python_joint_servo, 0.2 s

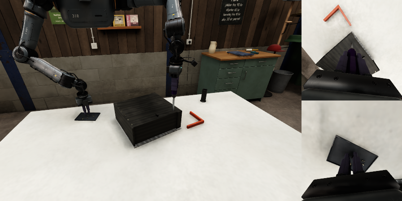R joints 13 31 -72 89 -42 -56 92, 221 -121 31, 0 -1 -100, -31 95 -1, 12. L joints 91 44 -126 73 -57 11 -5, 538 401 277, -1 0 -100, 80 -60 -1, 27. Torso joints 640. Base. Camera 1208 74 581, -85 24 -46, 28 96 -2
right.servo_j([0.234, 0.537, -1.261, 1.555, -0.729, -0.984, 1.608])
right.gripper.move(0.012)
left.servo_j([1.596, 0.769, -2.202, 1.281, -0.990, 0.184, -0.081])
left.gripper.move(0.027)
torso.move(0.640)
base.move(0.000, 0.000, 0.000)

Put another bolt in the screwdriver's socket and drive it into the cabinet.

right.servo_j([0.234, 0.538, -1.261, 1.557, -0.730, -0.984, 1.608])
left.servo_j([1.591, 0.773, -2.202, 1.288, -0.978, 0.172, -0.079])
left.gripper.move(0.000)
